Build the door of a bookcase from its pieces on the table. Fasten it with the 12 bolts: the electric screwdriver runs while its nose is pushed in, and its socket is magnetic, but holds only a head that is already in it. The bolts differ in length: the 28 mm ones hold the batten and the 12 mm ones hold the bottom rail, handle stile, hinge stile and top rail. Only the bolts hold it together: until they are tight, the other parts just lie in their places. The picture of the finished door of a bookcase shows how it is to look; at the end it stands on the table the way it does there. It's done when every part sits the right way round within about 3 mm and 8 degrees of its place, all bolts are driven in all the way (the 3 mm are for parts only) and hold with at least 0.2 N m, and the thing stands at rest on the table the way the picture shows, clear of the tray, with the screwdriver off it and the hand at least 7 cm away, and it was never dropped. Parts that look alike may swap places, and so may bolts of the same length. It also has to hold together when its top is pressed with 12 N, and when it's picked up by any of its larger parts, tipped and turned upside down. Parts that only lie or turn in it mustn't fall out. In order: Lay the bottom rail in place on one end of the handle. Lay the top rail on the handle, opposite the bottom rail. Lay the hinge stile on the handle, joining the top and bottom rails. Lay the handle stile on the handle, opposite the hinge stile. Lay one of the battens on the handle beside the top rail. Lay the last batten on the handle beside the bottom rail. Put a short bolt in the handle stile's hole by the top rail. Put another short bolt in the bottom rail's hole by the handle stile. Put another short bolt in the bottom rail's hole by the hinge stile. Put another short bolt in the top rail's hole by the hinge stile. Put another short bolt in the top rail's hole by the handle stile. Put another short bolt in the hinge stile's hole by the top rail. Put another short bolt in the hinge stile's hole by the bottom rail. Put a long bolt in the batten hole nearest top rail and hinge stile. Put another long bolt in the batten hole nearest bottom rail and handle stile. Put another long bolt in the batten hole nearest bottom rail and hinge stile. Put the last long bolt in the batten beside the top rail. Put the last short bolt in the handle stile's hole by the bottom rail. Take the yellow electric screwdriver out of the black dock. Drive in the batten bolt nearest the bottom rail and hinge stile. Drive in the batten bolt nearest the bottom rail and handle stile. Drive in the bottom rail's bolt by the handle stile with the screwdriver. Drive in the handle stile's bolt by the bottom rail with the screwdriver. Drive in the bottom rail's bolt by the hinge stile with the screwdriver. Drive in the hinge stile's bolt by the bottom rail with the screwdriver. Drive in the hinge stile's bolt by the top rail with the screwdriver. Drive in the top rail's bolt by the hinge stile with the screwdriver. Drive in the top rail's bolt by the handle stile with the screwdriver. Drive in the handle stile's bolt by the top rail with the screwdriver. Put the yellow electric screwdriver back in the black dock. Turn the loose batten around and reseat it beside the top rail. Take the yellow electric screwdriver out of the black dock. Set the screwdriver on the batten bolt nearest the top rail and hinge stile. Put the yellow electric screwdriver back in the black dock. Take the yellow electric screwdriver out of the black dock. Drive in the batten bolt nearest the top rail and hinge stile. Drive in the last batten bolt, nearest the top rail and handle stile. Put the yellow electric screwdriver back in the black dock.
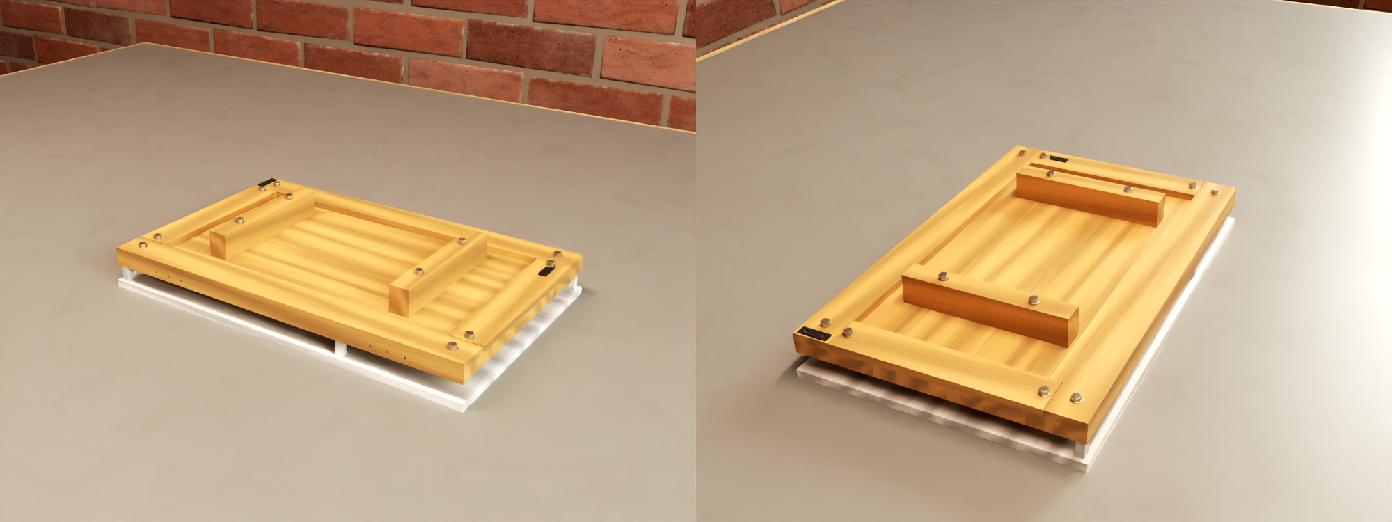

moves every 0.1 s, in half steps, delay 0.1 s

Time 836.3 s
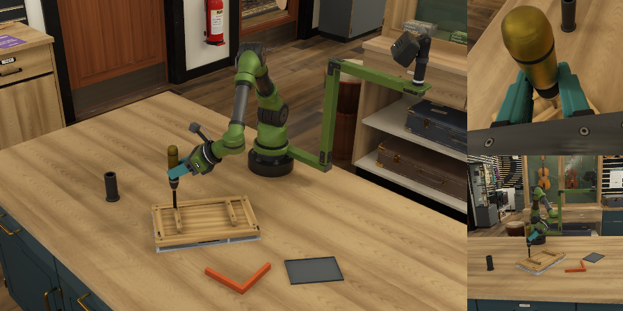C530 R456717598420556523527499596031e516645650

hold
R496498500499500504500
hold
hold
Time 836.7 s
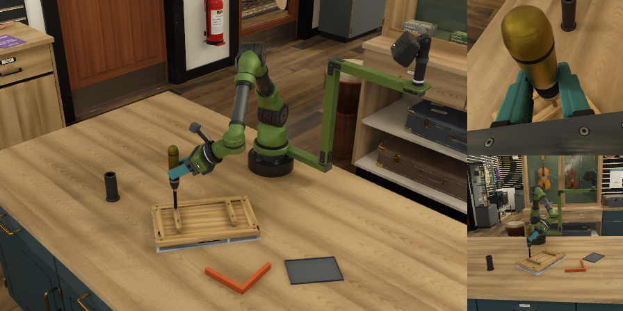C530 R457717598420556523527499596031e516645650

hold
hold
hold
hold
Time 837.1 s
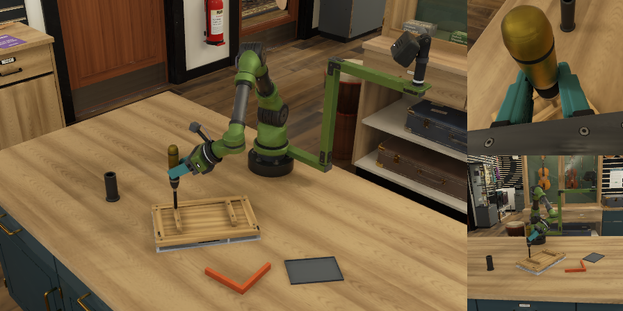C530 R457717598421556523527499596031e516645650

hold
hold
hold
hold
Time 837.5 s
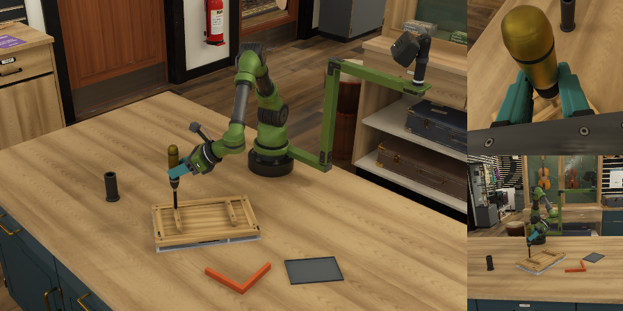C530 R457717598421556523527499596031e516645650

hold
hold
R499502502
R499506502502496501500
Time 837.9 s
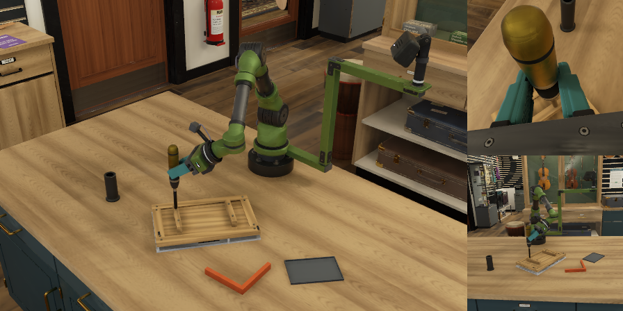C530 R457717598421556523527499596031e516645650

R499510502502492501500
R499506502502492501500
R497502501502494501500
R497500503
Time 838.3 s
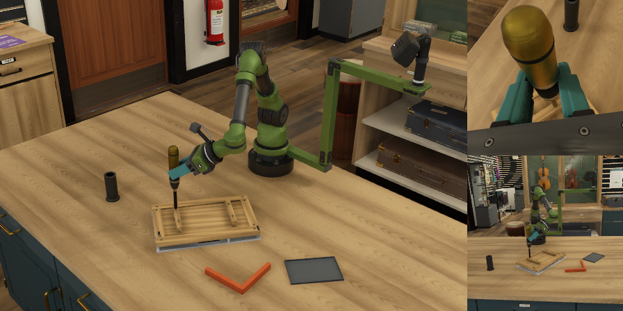C530 R457718598419556519523499597031e516644651

R499500504502498501500
R499498502502502501500
R499498502
R499492502
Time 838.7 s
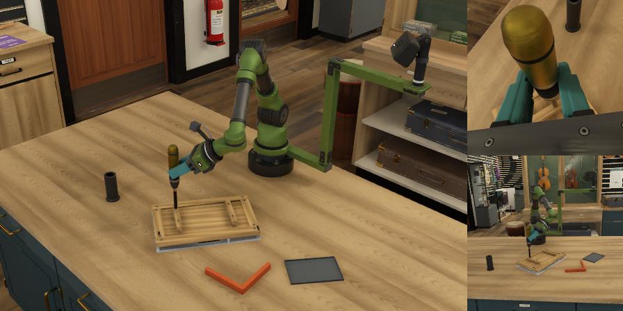C530 R457717598419556518522499598031e517644652

R499488502
R497486501
R498492499
R494496504
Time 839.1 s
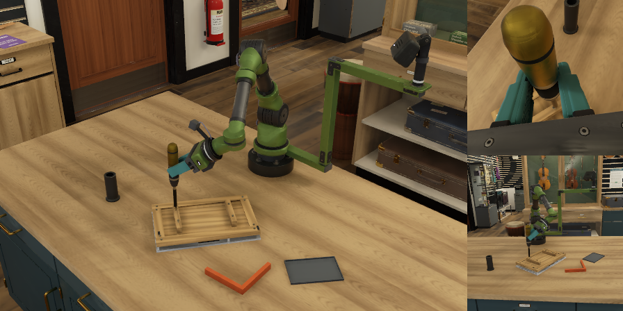C530 R456716598420556520522498597031e517643652

R491496507
R493498506
R497498503
hold
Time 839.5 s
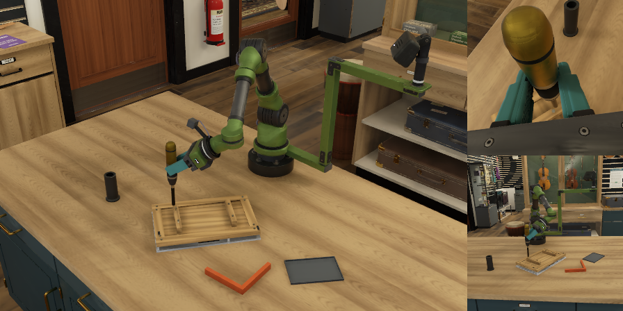C530 R455715599419556519522498597031e517643653

hold
hold
hold
hold
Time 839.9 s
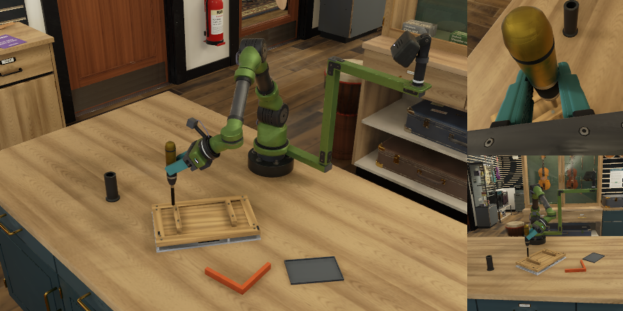C530 R455715600419556519522498597031e517643654

hold
hold
hold
hold
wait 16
